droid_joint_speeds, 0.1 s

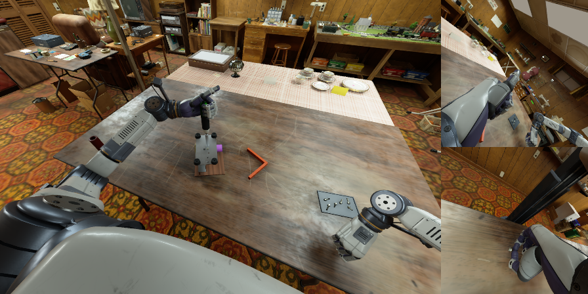R joints 53 64 -81 99 101 -87 -125, 351 -329 23, 1 0 -100, -91 42 -1, 0, tips 18 41 106, 19 55 108, 6 45 63, -10 43 56, -22 42 51. L joints 19 49 -11 101 130 -54 20, 514 195 337, -26 -97 -2, -97 26 -3, 0, tips 66 -95 79, 22 -35 64, 5 -33 67, -11 -33 67, -28 -42 74. Torso joints 704. Base. Head 22 49. Camera 122 29 652, 60 24 -76, 37 -93 0

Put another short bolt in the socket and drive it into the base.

[0.00, 0.00, 0.00, 0.00, 0.00, 0.00, 0.00, 1.00, 0.000, 0.000, 0.000, 0.000, 0.000, 0.000, 0.000, 0.000, 0.000, 0.000, 0.000, 0.000, 0.000, 0.000, 0.000, 0.00, 0.00, 0.00, 0.00, 0.00, 0.00, 0.00, 1.00, 0.000, 0.000, 0.000, 0.000, 0.000, 0.000, 0.000, 0.000, 0.000, 0.000, 0.000, 0.000, 0.000, 0.000, 0.000, 0.000, 0.000, 0.000, 0.00, 0.00, 0.00]
